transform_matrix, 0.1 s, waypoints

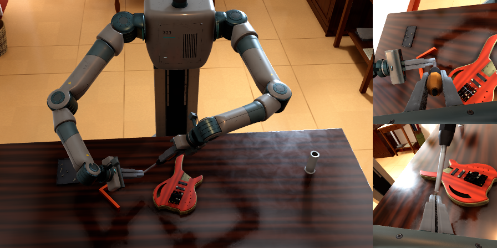R 581 -195 100, -43 71 -56, 89 22 -40, 2. L 613 -88 228, -21 -58 -79, -44 77 -46, 27. Base. Camera 1805 -134 1547, -72 7 -69, 8 100 3
right matrix: 0.155 0.891 -0.428 0.581 0.672 0.222 0.707 -0.195 0.724 -0.397 -0.564 0.100; gripper: 0.002
left matrix: -0.874 -0.438 -0.210 0.613 -0.248 0.774 -0.583 -0.088 0.417 -0.457 -0.785 0.228; gripper: 0.027
base: 0.000 0.000 0.000

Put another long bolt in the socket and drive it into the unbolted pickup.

right matrix: 0.143 0.890 -0.432 0.581 0.670 0.235 0.705 -0.195 0.729 -0.390 -0.563 0.100; gripper: 0.000
left matrix: -0.874 -0.438 -0.210 0.610 -0.247 0.773 -0.584 -0.091 0.418 -0.459 -0.784 0.224; gripper: 0.000
